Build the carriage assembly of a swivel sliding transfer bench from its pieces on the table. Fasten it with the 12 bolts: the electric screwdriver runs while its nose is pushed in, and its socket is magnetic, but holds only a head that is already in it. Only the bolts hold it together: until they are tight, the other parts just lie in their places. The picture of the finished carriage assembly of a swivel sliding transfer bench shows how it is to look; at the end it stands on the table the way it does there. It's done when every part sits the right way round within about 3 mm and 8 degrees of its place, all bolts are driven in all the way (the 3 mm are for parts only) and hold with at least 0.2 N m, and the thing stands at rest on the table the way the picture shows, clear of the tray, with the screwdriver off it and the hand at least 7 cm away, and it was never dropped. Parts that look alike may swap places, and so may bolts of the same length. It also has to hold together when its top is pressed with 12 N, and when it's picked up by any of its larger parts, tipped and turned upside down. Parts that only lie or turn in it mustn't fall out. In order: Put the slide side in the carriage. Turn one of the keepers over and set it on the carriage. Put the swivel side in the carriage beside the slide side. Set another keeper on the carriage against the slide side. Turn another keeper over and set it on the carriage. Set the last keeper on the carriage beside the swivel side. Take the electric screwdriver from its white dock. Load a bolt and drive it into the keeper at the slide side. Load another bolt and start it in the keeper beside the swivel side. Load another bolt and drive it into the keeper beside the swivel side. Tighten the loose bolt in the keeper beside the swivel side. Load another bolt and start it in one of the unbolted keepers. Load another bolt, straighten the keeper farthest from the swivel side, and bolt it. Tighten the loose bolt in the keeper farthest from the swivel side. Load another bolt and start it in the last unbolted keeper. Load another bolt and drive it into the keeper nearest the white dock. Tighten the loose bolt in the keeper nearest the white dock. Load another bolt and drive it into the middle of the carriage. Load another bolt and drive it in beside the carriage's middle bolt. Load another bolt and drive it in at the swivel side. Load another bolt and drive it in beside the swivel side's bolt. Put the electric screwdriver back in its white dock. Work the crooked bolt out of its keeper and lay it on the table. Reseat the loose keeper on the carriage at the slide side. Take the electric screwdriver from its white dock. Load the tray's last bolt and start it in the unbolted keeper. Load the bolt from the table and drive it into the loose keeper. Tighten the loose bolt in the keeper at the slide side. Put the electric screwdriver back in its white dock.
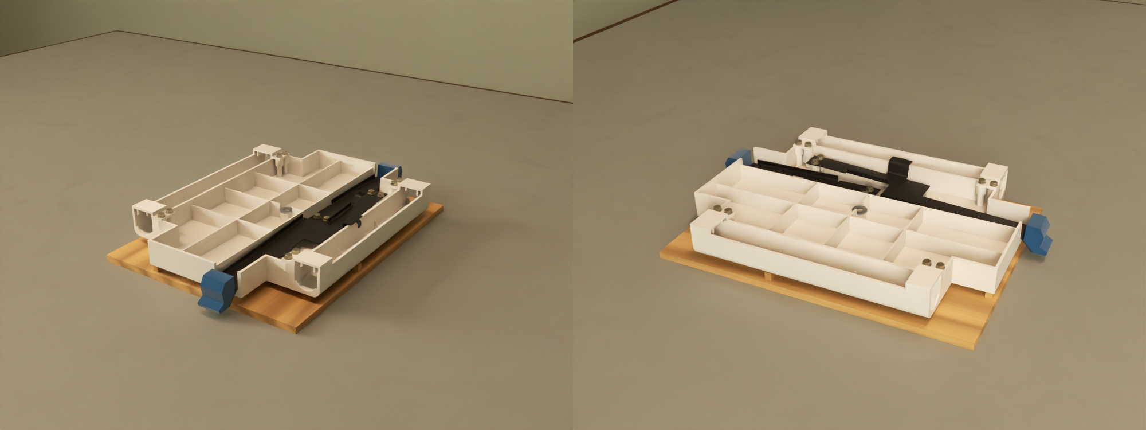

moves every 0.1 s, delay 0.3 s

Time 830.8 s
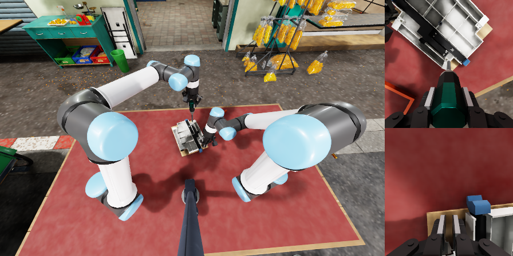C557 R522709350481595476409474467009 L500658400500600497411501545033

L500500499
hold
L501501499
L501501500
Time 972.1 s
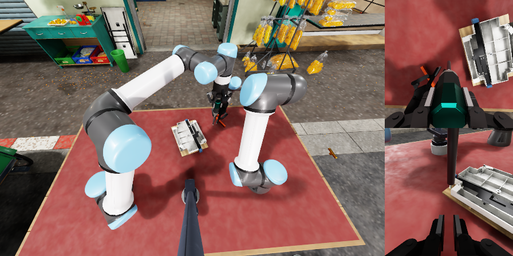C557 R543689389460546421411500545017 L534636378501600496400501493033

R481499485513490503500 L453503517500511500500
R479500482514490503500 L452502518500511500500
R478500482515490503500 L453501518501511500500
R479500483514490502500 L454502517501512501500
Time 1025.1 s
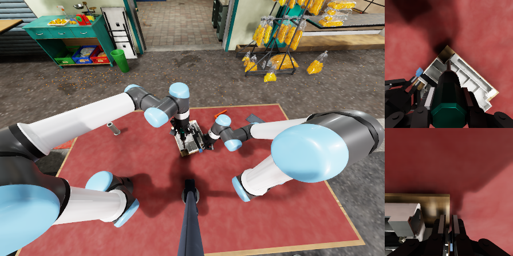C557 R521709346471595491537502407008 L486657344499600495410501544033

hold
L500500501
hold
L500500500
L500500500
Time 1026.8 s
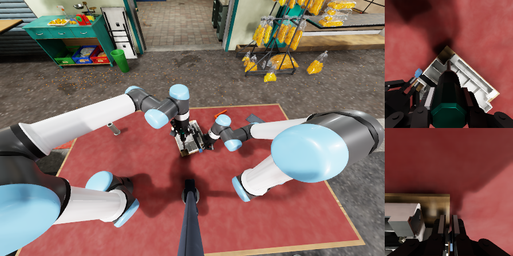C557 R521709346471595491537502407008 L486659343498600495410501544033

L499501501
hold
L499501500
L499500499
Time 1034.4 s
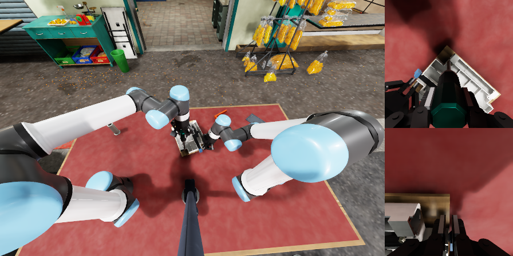C557 R521709346471595490537502407008 L486661344499600495410501544033

L499504500
hold
L500504500
hold
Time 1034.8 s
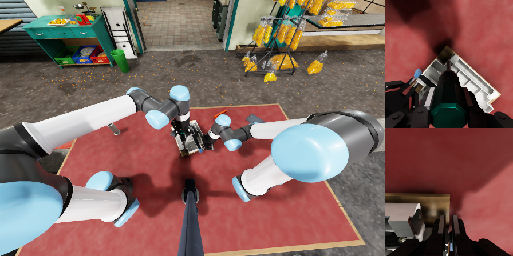C557 R521709346471595490537502407008 L486661344499600495410501544033

L500505499
L500505500501501500500
hold
hold
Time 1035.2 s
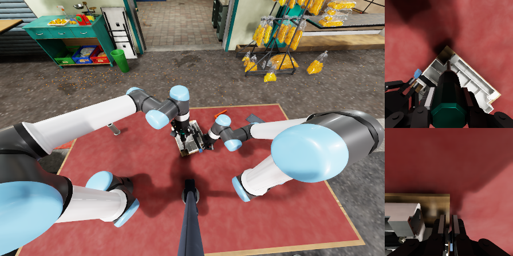C557 R521709346471595490537502407008 L486661344499600495410501544033

hold
hold
hold
L499503500
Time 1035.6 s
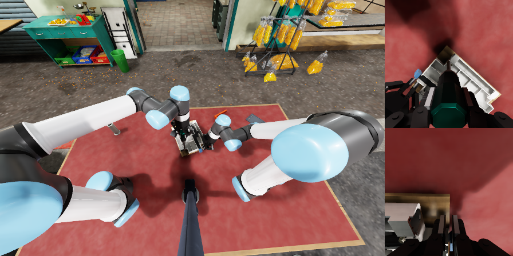C557 R521709346471595490537502407008 L486661344498600495411501545033

L499498500
L500493500
L500492500
L499491502
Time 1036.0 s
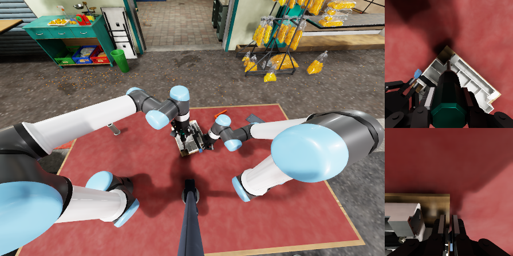C557 R521709346471595490537502407008 L486660344499600495411501545033

L498494506
L497498508
hold
L499499501
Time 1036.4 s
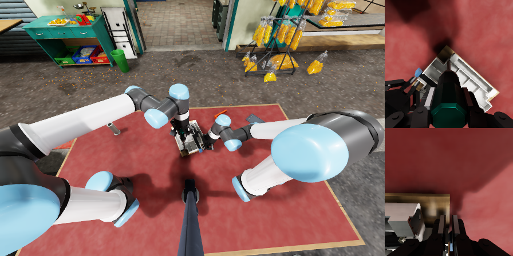C557 R521709346471595490537502407008 L486658344499600496411501545033

hold
hold
hold
hold
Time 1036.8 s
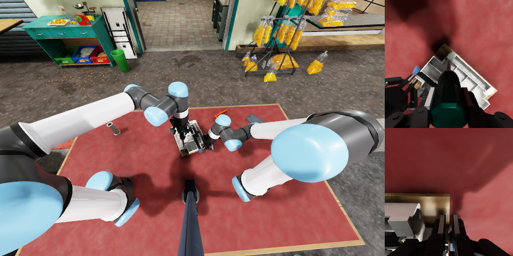C557 R521709346471595490537502407008 L485658346499600496411501545033

hold
hold
hold
hold
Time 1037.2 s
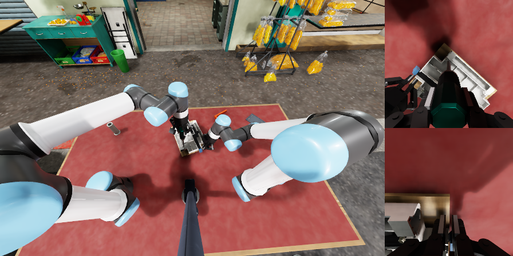C557 R521709346471595490537502407008 L485658346499600496411501545033

hold
hold
hold
hold
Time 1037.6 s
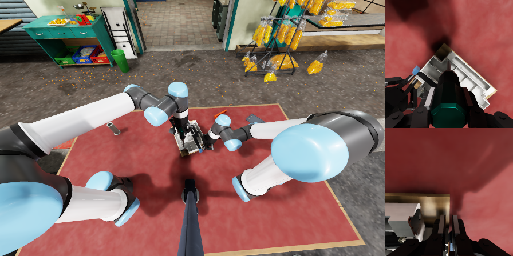C557 R521709346471595490537502407008 L485658346499600496411501545033

hold
hold
hold
hold
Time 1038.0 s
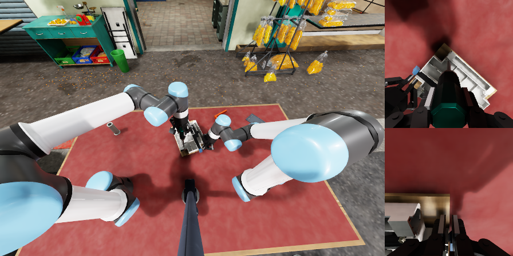C557 R521709346471595490537502407008 L485658346499600496411501545033

hold
hold
hold
hold
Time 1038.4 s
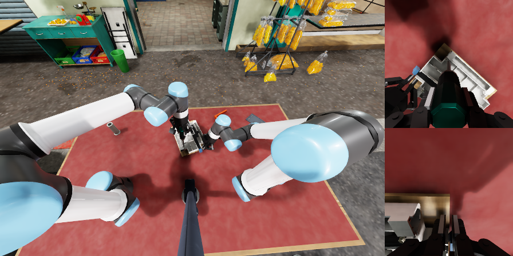C557 R521709346471595490537502407008 L485658346499600496411501545033

hold
hold
hold
hold
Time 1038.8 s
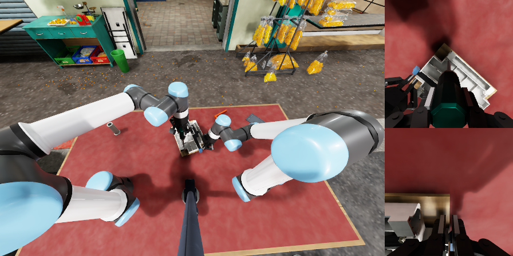C557 R521709346471595490537502407008 L485658346499600496411501545033

hold
hold
hold
hold
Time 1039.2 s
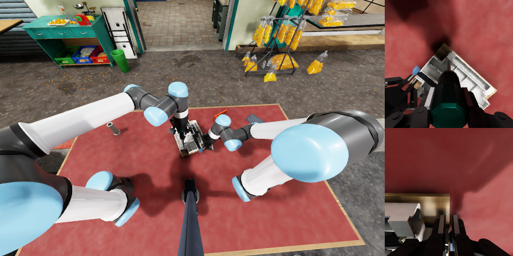C557 R521709346471595490537502407008 L485658346499600496411501545033

hold
hold
hold
hold
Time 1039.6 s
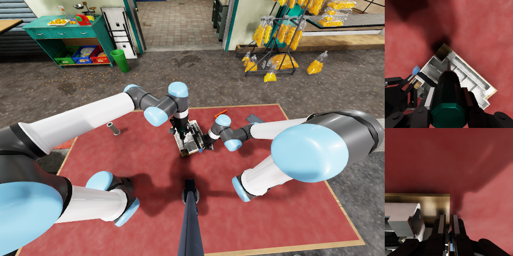C557 R521709346471595490537502407008 L485658346499600496411501545033

hold
hold
hold
hold
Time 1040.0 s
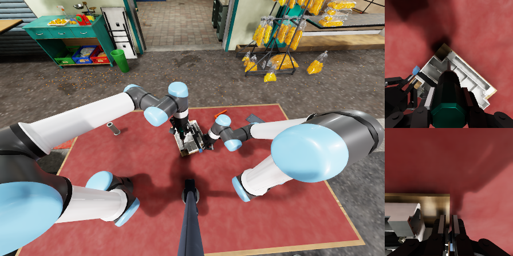C557 R521709346471595490537502407008 L485658346499600496411501545033

hold
hold
L500500500
L501502499
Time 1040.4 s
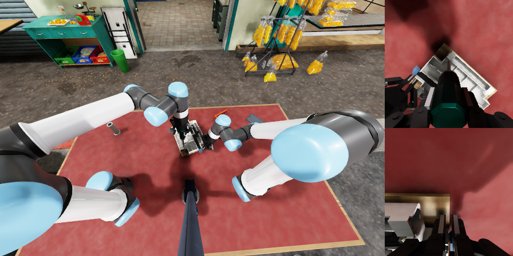C557 R521709346471595490537502407008 L485658346499600496411501545033

L501503499
L500503500
L500503500
L500503500
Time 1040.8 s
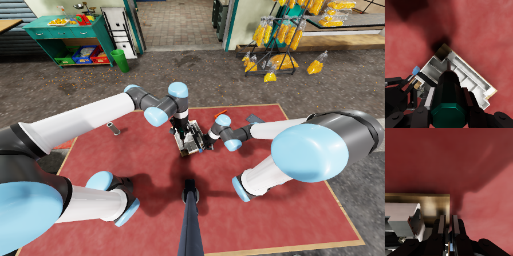C557 R521709346471595490537502407008 L485659346499600495411501545033

L500503500
L500504500
L500504500
hold
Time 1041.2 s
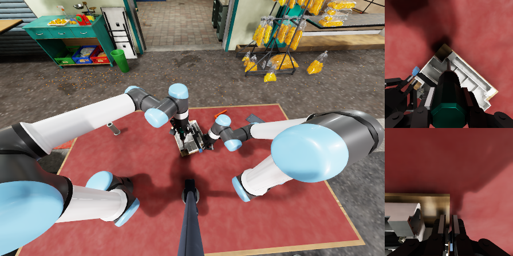C557 R521709346471595490537502407008 L485660346499600496411501545033

L500504500
hold
L500504500
hold
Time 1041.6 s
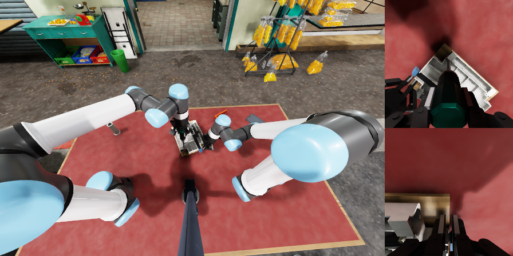C557 R521709346471595490537502407008 L485660346499600495411501545033

L500504500
hold
L500504500
hold
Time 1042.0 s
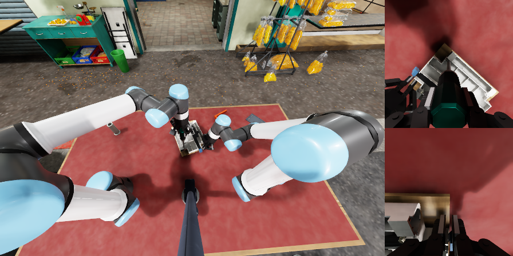C557 R521709346471595490537502407008 L486661346498600495411501545033

L500505499
hold
hold
L499504500
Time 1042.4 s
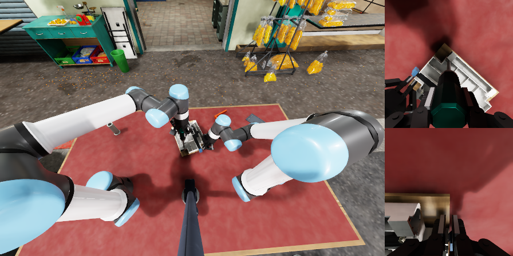C557 R521709346471595490537502407008 L486661346498600495411501545033

hold
L500504500
hold
L500505500
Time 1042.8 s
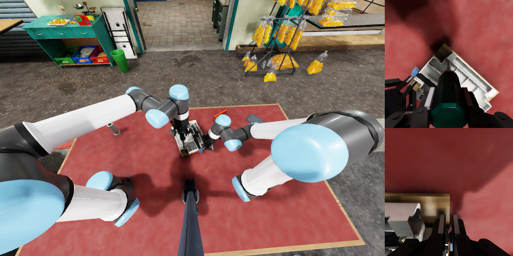C557 R521709346471595490537502407008 L485661346499600495411501545033

hold
hold
hold
hold
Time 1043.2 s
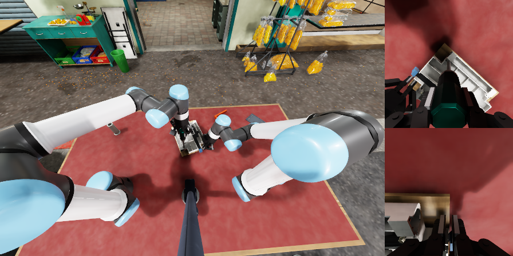C557 R521709346471595490537502407008 L486661346498600495410501544033

hold
hold
hold
hold
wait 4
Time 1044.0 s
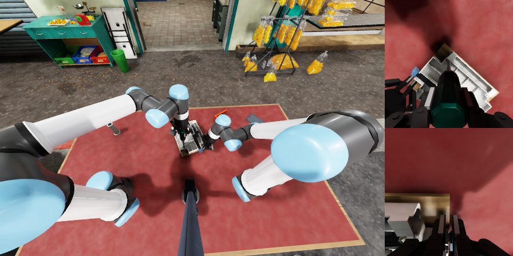C557 R521709346471595490537502407008 L486661346498600495411501545033

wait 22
L500504500
L499499500
L499493500
L499484500
L500475500
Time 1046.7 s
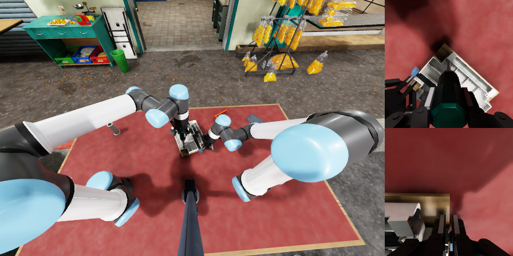C557 R521709346471595490537502407008 L485661346499600495411501545033

R501503499 L500479500
R501500499
R501495499
R501489500 L501498500
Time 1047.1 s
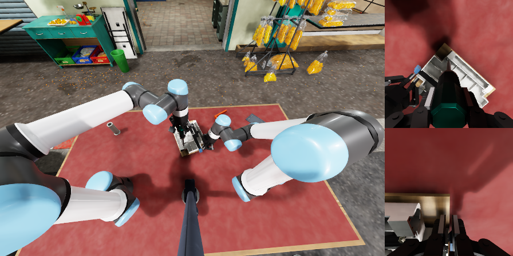C557 R521709346471595490537502407008 L485653346499600496411501545033

R500476501 L505489503
R501464501 L512480508
R508460504 L523481515
R518465508500499499500 L533489522
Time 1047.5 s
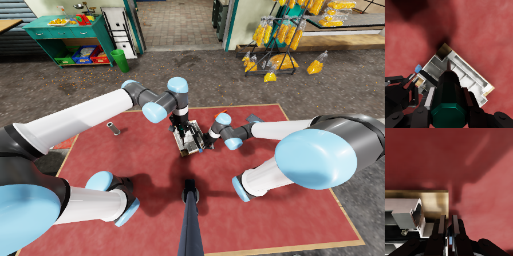C557 R521701346471595489537501407007 L487650347499600496411501545033

R531479513500497499500 L537494525
R541493516499496499500 L537495525
R547501519499496499500 L539495527
R548504520499496499500 L539495528
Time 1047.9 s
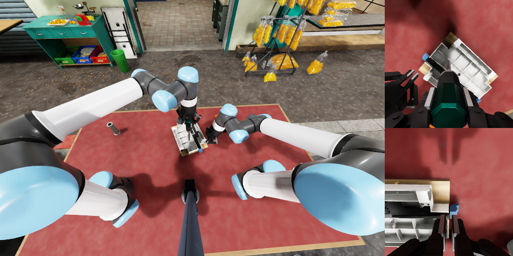C557 R529690349471595490539502408007 L499645355498600495411500545033

R548504521500496499500 L539494528
R549504522500496499500 L539492528
R548504522500496498500 L538492528
R547505521500496498500 L536493527
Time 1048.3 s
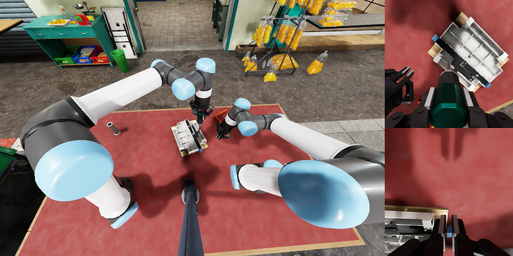C557 R550690358472595488544501410007 L516643367498600495411500545033

R549505522500496498500 L536494526
R547504522500496499500 L532494522501500500500
R549504522500496499500 L524495517
R549504521500496498500 L515497511
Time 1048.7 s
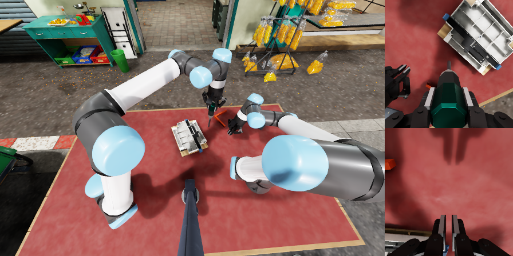C557 R570692367473595486549501413007 L533640378498600495411501545033

R548505521500496498500 L507498505
R548505521500496499500
R548505521500496499500
R548505521500496498500
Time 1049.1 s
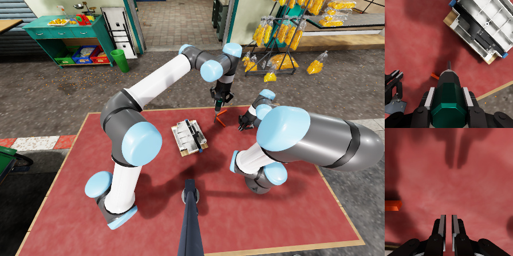C557 R594694378475596485555501416007 L540639384498600496411500545033

R547505521500497498500
R546504522501497499500
R546504521501496499500
R544506519500496499500
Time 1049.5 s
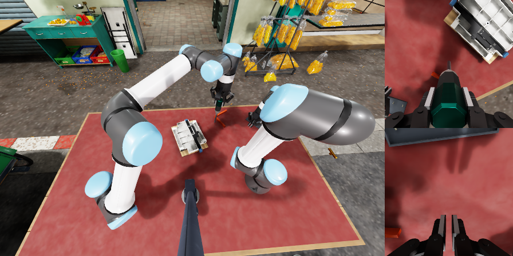C557 R612696386477596484559500419007 L540639384498600496411500545033

R533514514500497499500
R520524508
R508524502
R502519500
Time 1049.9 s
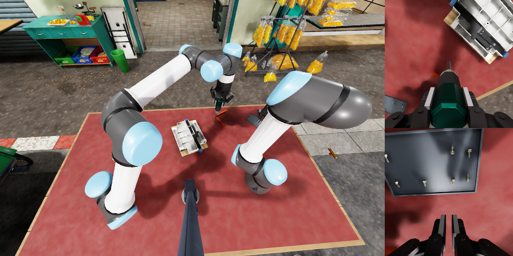C557 R631700394478596483563501422007 L540639384498600496411500545033

R500510500
hold
hold
hold
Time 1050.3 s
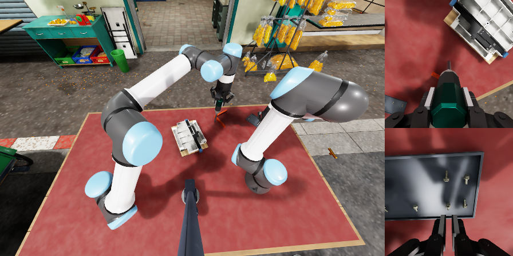C557 R633708394478596483563500422007 L540639384498600496411500545033

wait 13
R500501500
R500502500
R499503500
R500505501
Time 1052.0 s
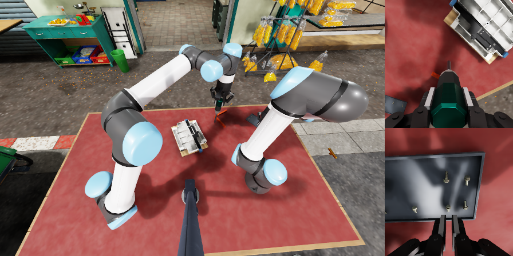C557 R633708394479596483563500422007 L540639384498600496411500545033

R500506501
R500504500
R500502500
R500502500
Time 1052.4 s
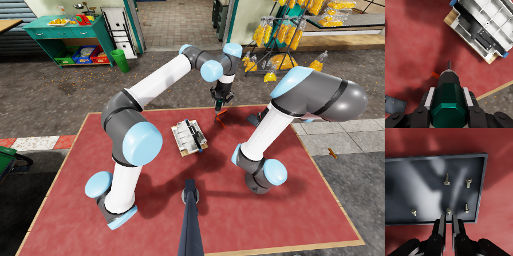C557 R633710394478596483563500422007 L540639384498600496411500545033

R500503500
hold
R500503499500500500495
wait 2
R500500500
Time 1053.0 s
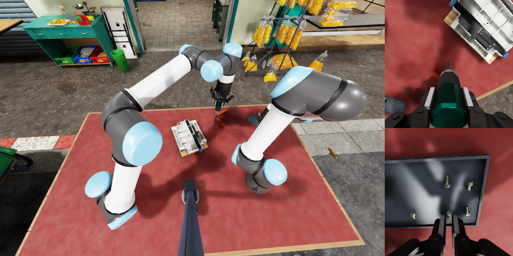C557 R633710395479596483563500422007 L540639384498600496411500545033

hold
R499503500
hold
hold
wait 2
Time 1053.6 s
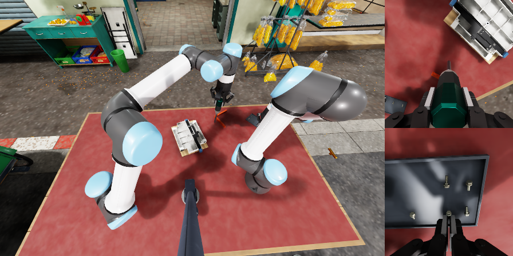C557 R633710394479596483563500422002 L540639384498600496411500545033

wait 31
R499501500
R499495500
R498485500500501501500
R497473500499502500500
R494469500497505499500
R488476499494510498500
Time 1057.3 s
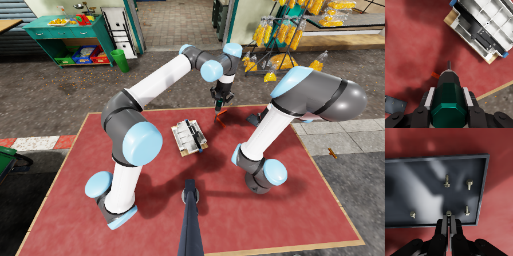C557 R632709394478596483563500422002 L540639384498600496411500545033

R483486499492514497500
R482494500491516497500
R481497500491516497500
R481498500491515497500
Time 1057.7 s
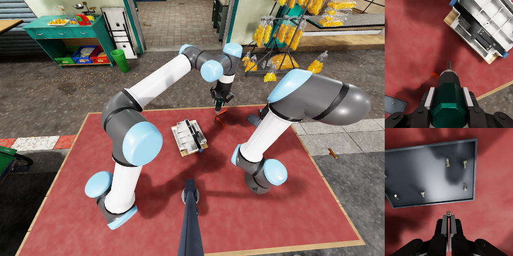C557 R627698394479595479551493414002 L540639384498600496411500545033

R481497500491516497500
R481498500491516497500
R481498501491516496500
R481498501492515496500
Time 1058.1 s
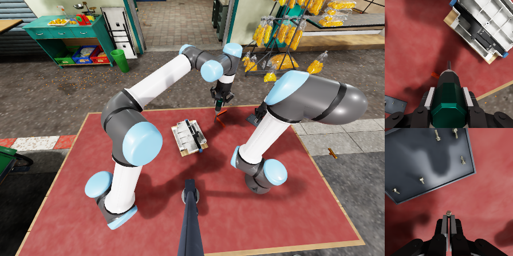C557 R620696394478593472532480407002 L540639384498600496411500545033

R482498501492515496500
R482498500491515496500
R482498500491515496500
R482498500491515496500
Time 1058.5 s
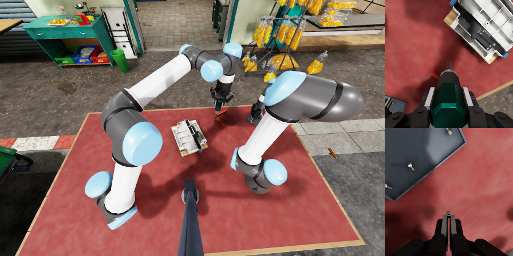C557 R612695394476591466507466406002 L540639384498600496411500545033

R482498500491515495500
R482499500491514495500
R481499500491514494500
R481498500491514494500
